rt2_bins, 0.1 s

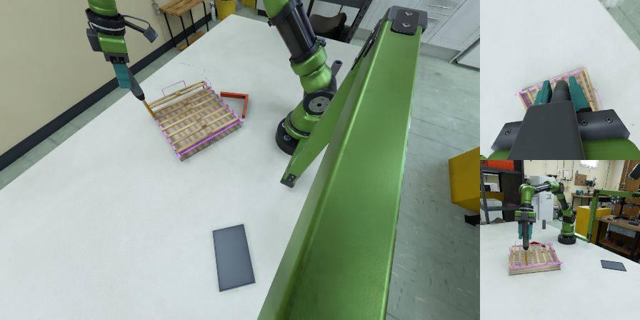R 522 232 225, 19 25 -95, 82 -58 1, 35. Camera 12 444 528, 23 -41 -88, -87 -49 0

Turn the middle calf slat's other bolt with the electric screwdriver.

0 128 128 127 128 128 129 255
